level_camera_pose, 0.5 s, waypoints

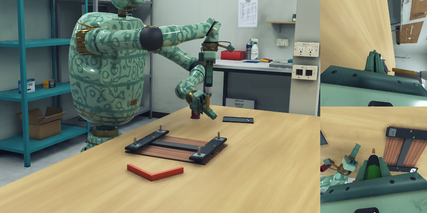R 205 258 1843, 0 100 0, -11 0 -99, 30. L 238 426 1923, 57 43 -70, -7 -82 -57, 3. Base. Camera 502, 0 20 98, 100 -2 0
R551564711500600500489500401030 L559606731557543430493418443003 B500500500

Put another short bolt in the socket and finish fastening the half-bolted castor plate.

R551564711500600500489500401000 L550604717562521424429473435003
